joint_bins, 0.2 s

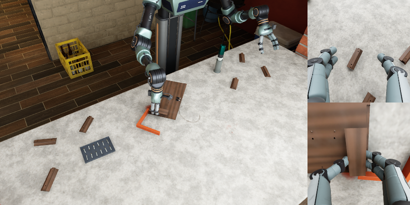R joints 25 36 68 32 -96 35, 514 -514 24, 1 -1 -100, 67 -74 1, 27, tips 0 -27 145, 12 17 148, -12 17 147. L joints 6 26 122 28 -82 93, 554 290 165, 65 -12 -75, -20 -98 -2, 90, tips 0 51 151, 12 -56 151, -12 -56 151. Torso joints 681. Base. Camera 1259 -999 964, -60 38 -70, 53 85 0

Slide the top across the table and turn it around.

128 129 129 129 127 128 63 128 123 128 128 135 128 128 135 128 153 107 97 114 91 90 135 128 125 127 128 131 127 128 131 127 128 128 128 128
